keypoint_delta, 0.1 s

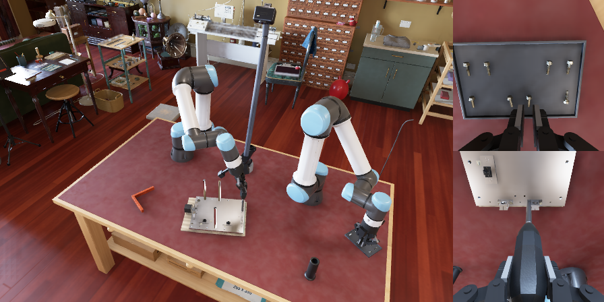R 102 1037 1070, 34 94 -3, 9 0 100, 32. L 669 1212 886, 0 100 0, 50 0 -87, 10. Camera 1252, 1 61 79, 100 -2 0

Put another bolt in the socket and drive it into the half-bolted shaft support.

R500504500501500510499500490
